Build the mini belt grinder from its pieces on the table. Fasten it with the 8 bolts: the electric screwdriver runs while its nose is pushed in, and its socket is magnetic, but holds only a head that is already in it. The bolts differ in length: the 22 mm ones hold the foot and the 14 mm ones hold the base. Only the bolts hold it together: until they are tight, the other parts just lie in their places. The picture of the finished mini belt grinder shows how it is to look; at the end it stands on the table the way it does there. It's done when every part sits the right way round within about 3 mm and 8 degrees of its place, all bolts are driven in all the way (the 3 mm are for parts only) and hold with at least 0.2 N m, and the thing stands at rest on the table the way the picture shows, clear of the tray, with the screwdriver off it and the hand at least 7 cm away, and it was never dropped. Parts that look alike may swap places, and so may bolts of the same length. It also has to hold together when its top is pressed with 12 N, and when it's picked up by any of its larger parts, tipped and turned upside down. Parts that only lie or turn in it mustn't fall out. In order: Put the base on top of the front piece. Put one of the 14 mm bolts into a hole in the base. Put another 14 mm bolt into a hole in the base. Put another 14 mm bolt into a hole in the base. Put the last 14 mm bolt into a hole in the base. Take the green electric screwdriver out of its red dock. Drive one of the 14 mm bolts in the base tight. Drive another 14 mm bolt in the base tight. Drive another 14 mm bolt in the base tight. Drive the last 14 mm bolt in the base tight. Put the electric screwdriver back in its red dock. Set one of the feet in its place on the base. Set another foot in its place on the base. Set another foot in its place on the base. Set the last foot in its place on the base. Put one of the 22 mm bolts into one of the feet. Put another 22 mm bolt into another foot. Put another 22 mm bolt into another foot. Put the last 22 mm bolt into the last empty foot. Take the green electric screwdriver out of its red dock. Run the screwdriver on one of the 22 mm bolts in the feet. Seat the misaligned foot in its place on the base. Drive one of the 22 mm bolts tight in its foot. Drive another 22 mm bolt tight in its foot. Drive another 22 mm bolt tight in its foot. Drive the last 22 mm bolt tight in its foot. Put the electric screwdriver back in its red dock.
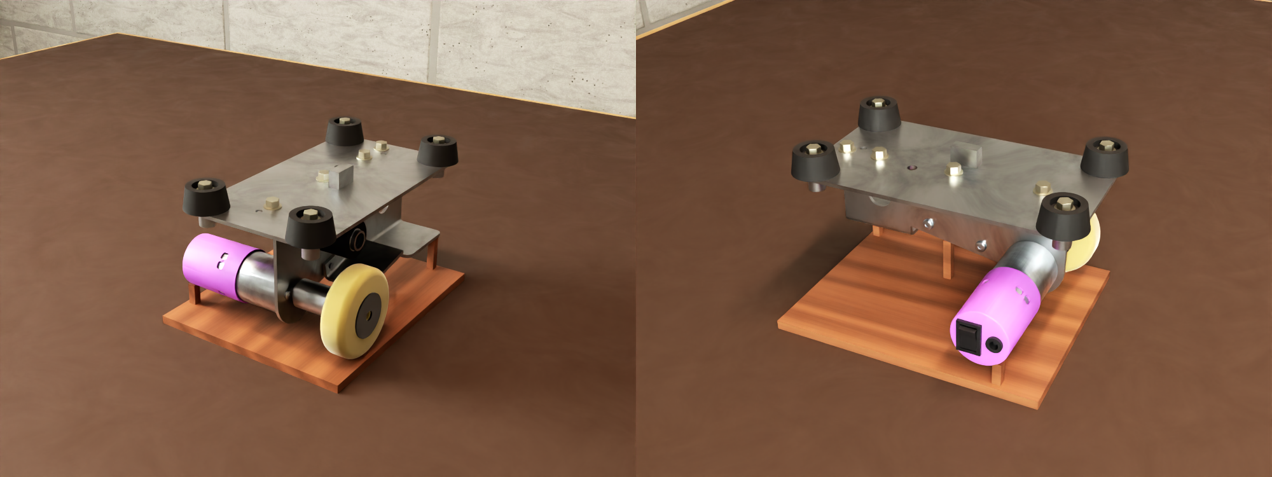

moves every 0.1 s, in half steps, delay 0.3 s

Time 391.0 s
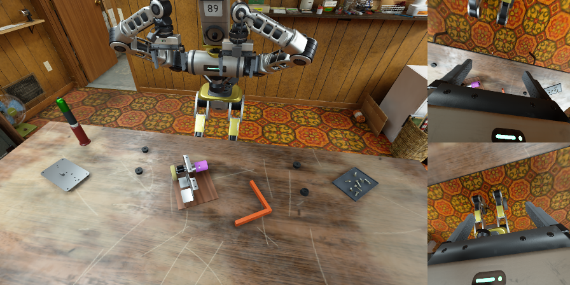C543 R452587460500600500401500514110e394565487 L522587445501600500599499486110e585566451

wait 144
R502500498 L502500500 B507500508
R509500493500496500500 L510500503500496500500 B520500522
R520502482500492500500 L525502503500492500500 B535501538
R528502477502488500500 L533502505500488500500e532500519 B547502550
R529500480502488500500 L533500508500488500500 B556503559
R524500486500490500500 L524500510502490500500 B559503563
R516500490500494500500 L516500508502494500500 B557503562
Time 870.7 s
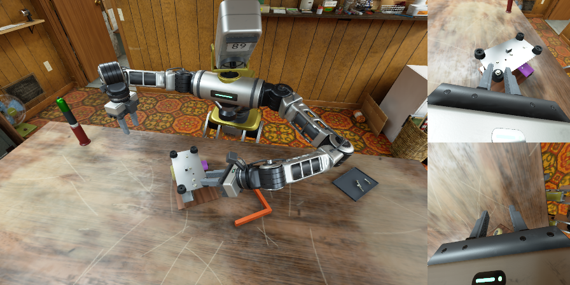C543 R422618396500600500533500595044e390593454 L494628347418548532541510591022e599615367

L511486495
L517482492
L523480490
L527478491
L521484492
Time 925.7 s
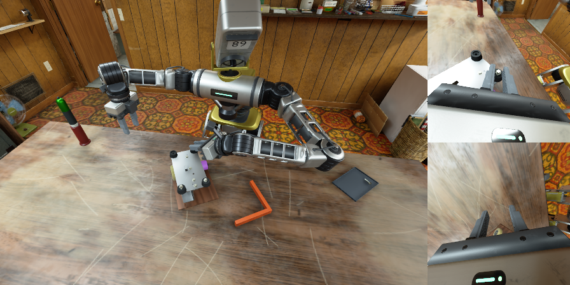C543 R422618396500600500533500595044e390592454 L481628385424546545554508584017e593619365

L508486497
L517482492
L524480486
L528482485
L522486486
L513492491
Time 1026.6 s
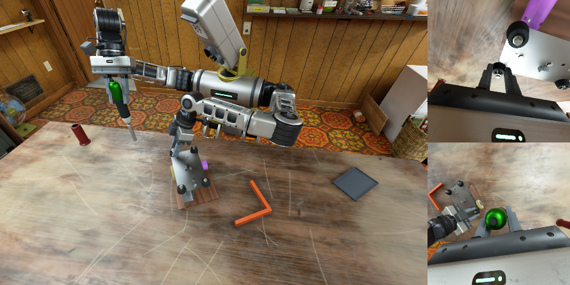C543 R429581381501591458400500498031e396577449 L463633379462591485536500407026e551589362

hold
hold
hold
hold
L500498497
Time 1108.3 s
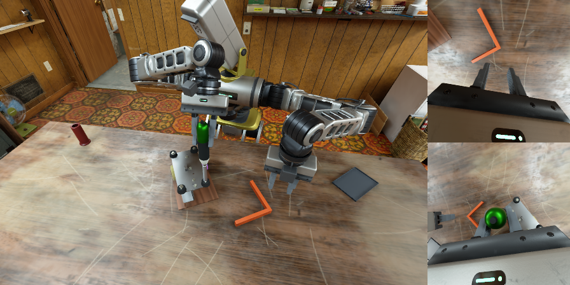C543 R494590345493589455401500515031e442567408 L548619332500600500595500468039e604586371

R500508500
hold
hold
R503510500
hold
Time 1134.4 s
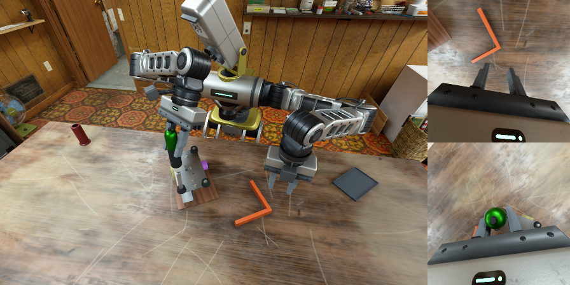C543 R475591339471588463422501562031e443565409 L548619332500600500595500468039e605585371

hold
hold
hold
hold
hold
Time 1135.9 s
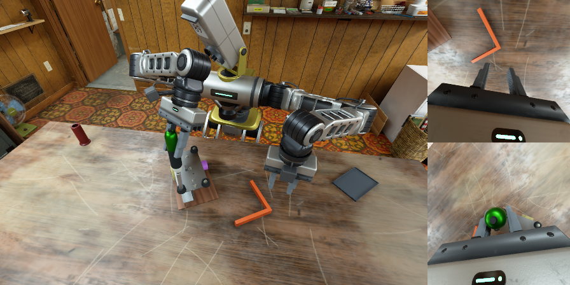C543 R475592339471588463422501562031e443565409 L548619332500600500595500468039e605585371

hold
hold
hold
R500508500
hold
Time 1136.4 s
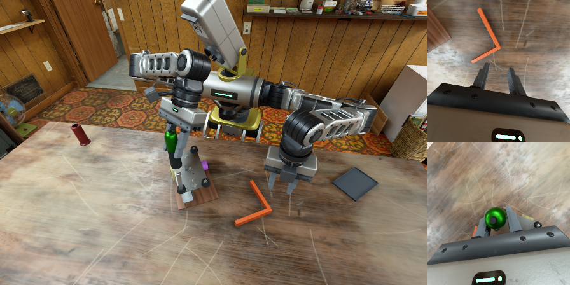C543 R475592339472589463422501562031e443565409 L548619332500600500595500468039e605585371

hold
R501510498
hold
hold
R498508499
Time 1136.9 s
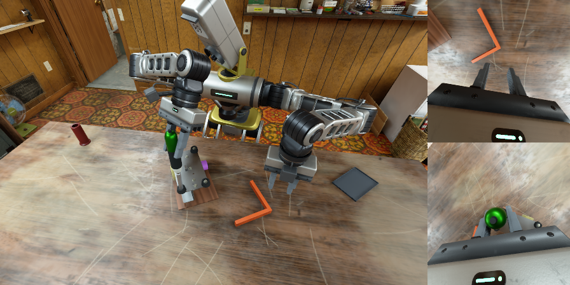C543 R475592339472589463422501562031e443565409 L548619332500600500595500468039e605585371

hold
hold
hold
hold
hold
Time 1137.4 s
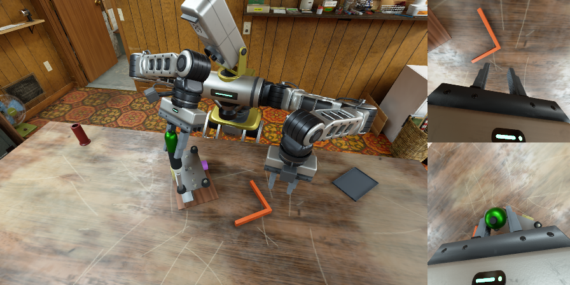C543 R475592339472589463422501562031e443565409 L548619332500600500595500468039e605585371

R500510500
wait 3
R500510497
hold
hold
R500510500
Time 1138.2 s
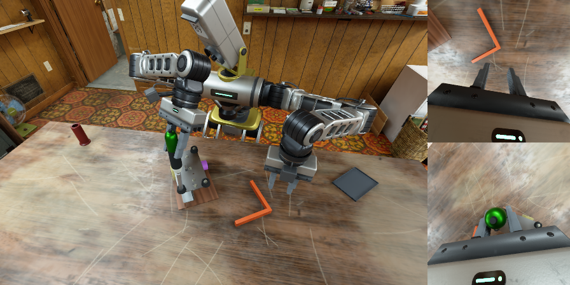C543 R475592339472589463422501562031e443565409 L548619332500600500595500468039e605585371

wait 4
R500512497
hold
hold
R500508500
R500504500
R500496500
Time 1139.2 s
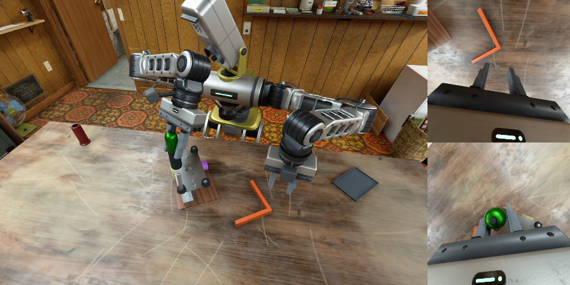C543 R475592339472589463422501562031e443565409 L548619332500600500595500468039e605585371

R500488500
R497480500
R495468504500502500500
R483466513500506500500
R467476521500510500500e483480520
R441488534500518500500e460470538
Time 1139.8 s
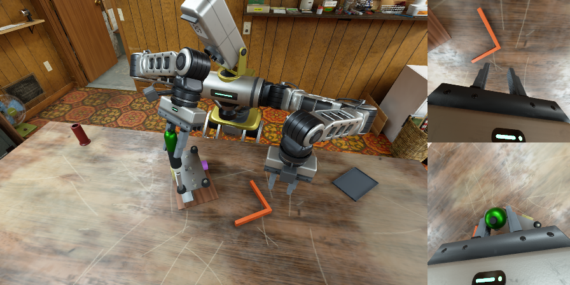C543 R475590338472589464422500562031e444564409 L548619331500600500595500468039e605585371

R421494547500524500500
R414500554500526500500e439476552
R414502554500526500500e443478555
R413500555500528500500e449476559
R407498556500530500500
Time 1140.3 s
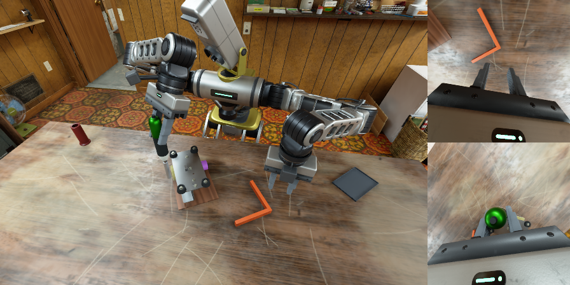C543 R465585344468589467429500570031e436559416 L548619332500600500595500468039e604585371

R409496557502530501500e455488559
R411496554502528501500e462486559
R412496557500528500500
R406500560500528500500
R402502562500530500500e454512556
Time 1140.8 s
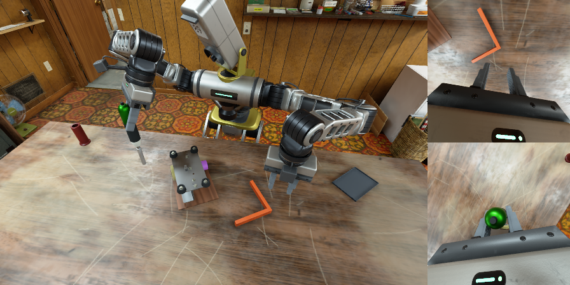C543 R438586360460589477451500587031e422554431 L548619332500600500595500468039e604585371

R404500561500530500500
R409496557500528500500
R413498555502528501500
R412498557502528501500
R409500557500528500500e475518544
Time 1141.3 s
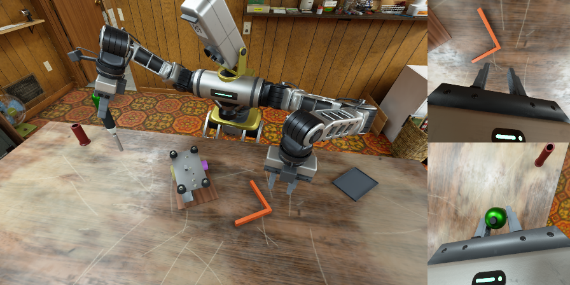C543 R413586377456589488476501597031e410556447 L548619332500600500595500468039e605585371

R412500557500528500500
R416500558500528500500
R415498559500528500500
R411498561500528500500
R412500560500528503500e489514529
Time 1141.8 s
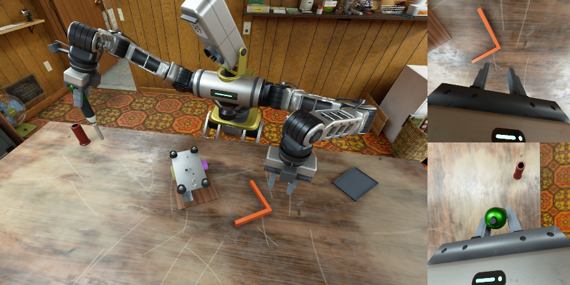C543 R389586392455589501502500600031e402562458 L548619332500600500595500468039e605585371

R413500558500528503500
R414500556500528500500
R412502557500528500500
R423504548502524501500
R440504538500518503500
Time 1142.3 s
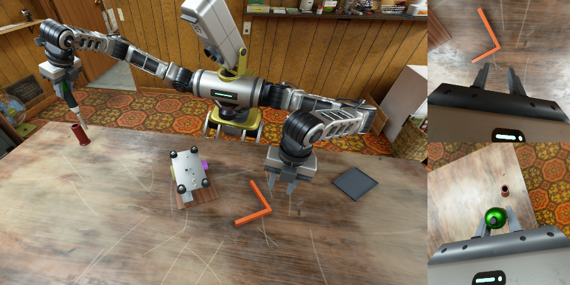C543 R368587406456589511525500597031e397567467 L548619332500600500595500468039e604585371

R461504523500512503500
R478504513500508500500
R492500504500504500500
R498498499
hold
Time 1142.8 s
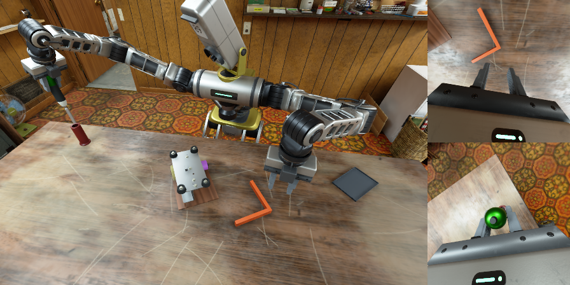C543 R347588420460589521546500589031e396570468 L548619332500600500595500468039e605585371

hold
hold
hold
hold
hold
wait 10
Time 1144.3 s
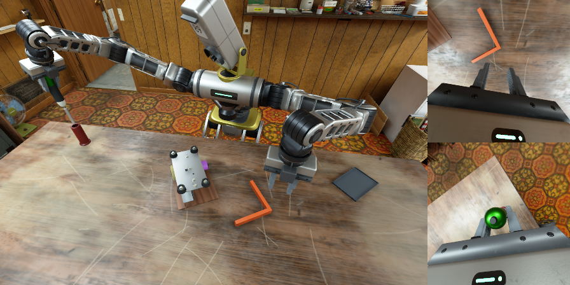C543 R346589420460589522548500588031e396570467 L548619332500600500595500468039e604585371

hold
R500504500
R500512500
R497524500
R497536500
R498548499
R501554498
R501554498
R500550500
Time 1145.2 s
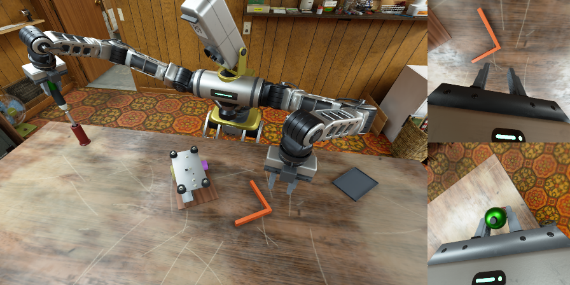C543 R345594420460589522548500588031e394573469 L548619332500600500595500468039e604585371

R500540500
R500530500
R502524501
R502522501
R500518500
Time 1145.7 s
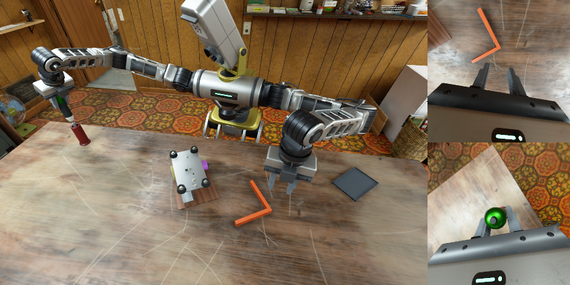C543 R345607420460589522548500588031e392580473 L548619332500600500595500468039e604585371

R501514498
R502512501
R502512501
R500510500
R500508500
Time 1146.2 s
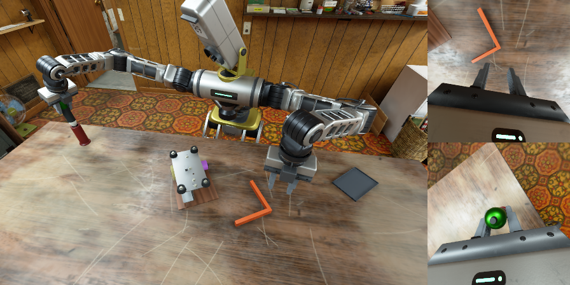C543 R345614420460589522548500588031e391583474 L548619332500600500595500468039e604585371

R500506503
R500504503500500500500
hold
hold
hold
